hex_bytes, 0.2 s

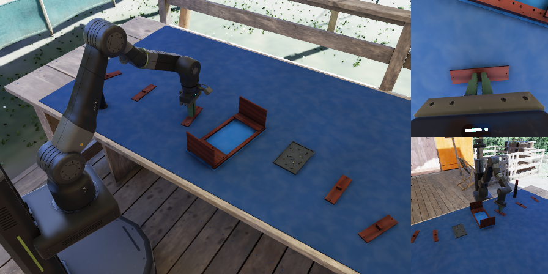R -74 939 1158, 1 100 -1, -44 0 -90, 9. Base. Camera 958, -1 68 73, 100 2 0

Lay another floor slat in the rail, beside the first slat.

800800800800800800FFF800800800
